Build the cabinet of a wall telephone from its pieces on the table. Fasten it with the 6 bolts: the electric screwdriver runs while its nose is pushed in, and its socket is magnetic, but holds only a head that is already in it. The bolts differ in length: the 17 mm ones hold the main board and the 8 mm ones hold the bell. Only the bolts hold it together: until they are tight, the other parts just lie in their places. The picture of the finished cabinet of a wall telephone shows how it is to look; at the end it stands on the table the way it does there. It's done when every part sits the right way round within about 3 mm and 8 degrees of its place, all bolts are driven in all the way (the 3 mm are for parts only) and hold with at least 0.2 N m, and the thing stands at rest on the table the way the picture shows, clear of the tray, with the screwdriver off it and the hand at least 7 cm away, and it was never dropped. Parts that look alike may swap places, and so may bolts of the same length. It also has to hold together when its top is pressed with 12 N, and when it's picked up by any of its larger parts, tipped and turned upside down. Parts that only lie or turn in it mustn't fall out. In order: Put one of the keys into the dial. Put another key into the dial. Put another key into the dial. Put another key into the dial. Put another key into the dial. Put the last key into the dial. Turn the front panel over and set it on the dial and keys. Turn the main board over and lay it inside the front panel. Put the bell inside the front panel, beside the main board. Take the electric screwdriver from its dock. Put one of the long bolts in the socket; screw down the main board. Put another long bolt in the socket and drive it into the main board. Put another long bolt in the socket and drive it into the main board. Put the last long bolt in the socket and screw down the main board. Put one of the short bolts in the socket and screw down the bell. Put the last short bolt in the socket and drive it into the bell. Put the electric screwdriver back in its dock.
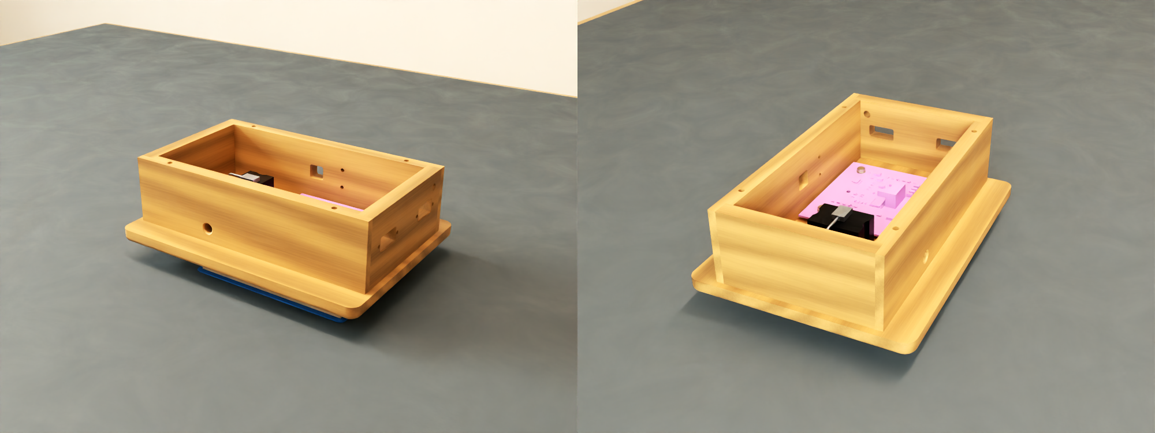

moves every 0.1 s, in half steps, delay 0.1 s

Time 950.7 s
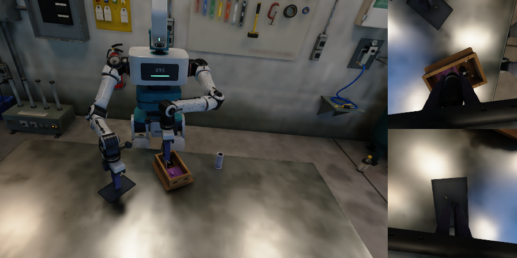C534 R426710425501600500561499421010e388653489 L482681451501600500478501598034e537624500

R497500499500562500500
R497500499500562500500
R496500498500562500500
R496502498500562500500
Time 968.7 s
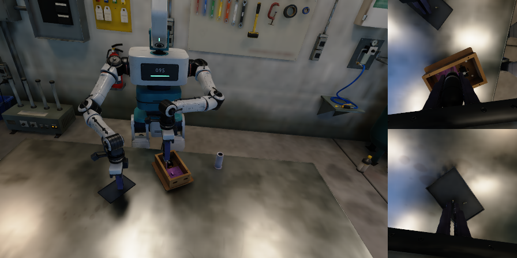C534 R431711425500600500484500599008e384643483 L482681451501600500478501598034e537624500

hold
hold
R501504497500508500500
R500510496500518500500
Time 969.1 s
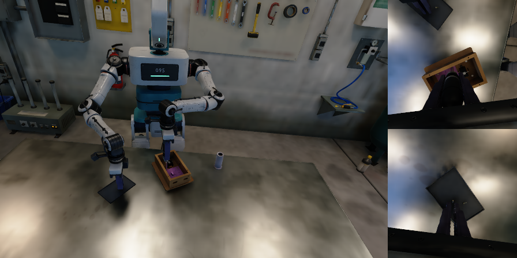C534 R431711425500600500484500599008e384643483 L482681451501600500478501598034e537624500

R501514497500518500500
R502512499
R502508499500502500500
R499508498
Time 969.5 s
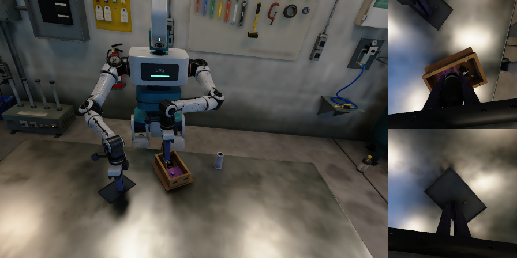C534 R431713424500600500495500600008e385644484 L482681451501600500478501598034e537624500

R499508498
R499506498
R499504498
hold
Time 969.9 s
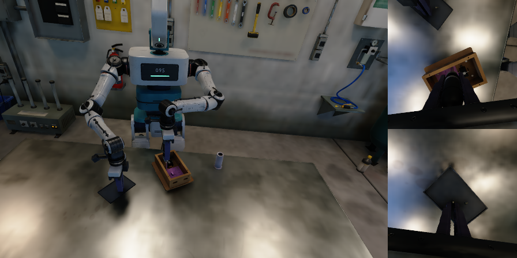C534 R431714424500600500495500600008e385644484 L482681451501600500478501598034e537624500

hold
R500500500500500500492
hold
hold
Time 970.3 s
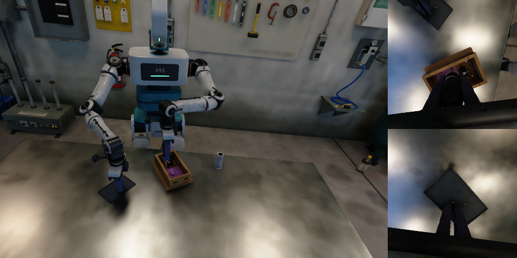C534 R431714424500600500495500600008e385644484 L482681451501600500478501598034e537624500

hold
hold
hold
hold
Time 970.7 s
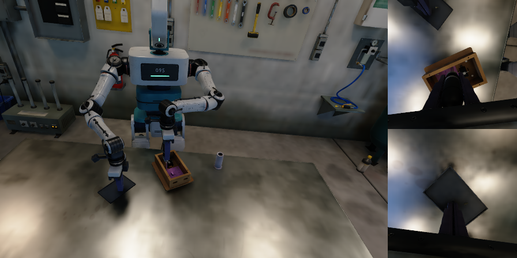C534 R431714424500600500495500600002e385644484 L482681451501600500478501598034e537624500

hold
hold
hold
hold
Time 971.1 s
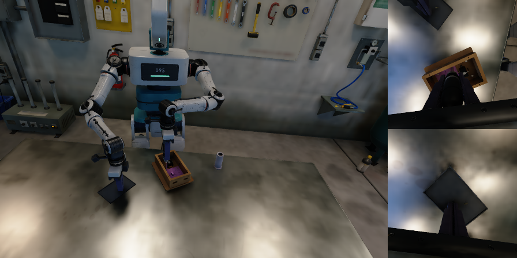C534 R431714424500600500495500600002e385644484 L482681451501600500478501598034e537624500

L500508500
L500500500
L500494500
L500494500
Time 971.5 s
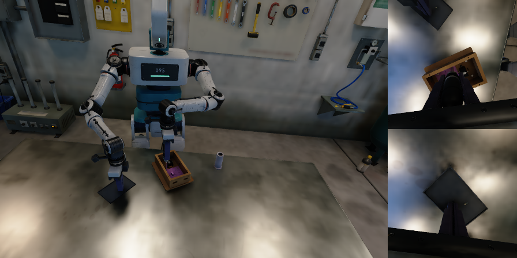C534 R431714424499600500495500600002e385644484 L482680450501600500478501598034e537624500

L500502500
R500502500 L499514498
L499520498
L499516498
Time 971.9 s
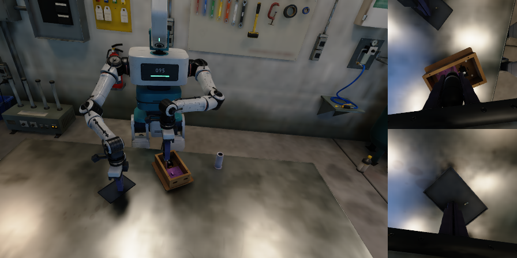C534 R431714424500600500495500600002e385644484 L482681450501600500478500598034e537624500

hold
hold
hold
hold
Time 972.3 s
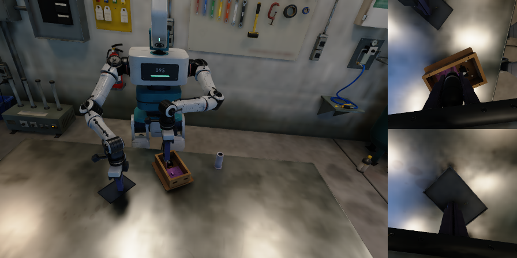C534 R431714424499600500495500600002e385644484 L482681450501600500478500598034e536624500

hold
hold
hold
hold
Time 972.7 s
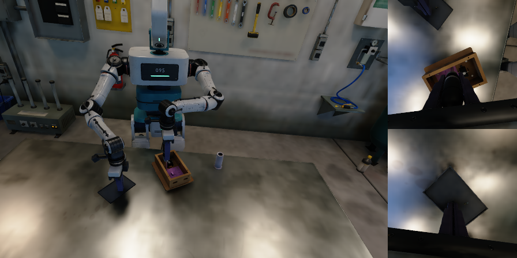C534 R431714424499600500495500600002e385644484 L482681450501600500478500598034e536624500

hold
hold
hold
hold
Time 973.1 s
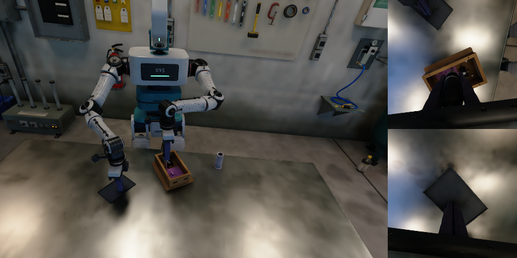C534 R431714424499600500495500600002e385644484 L482681450501600500478500598034e536624500

hold
hold
hold
hold
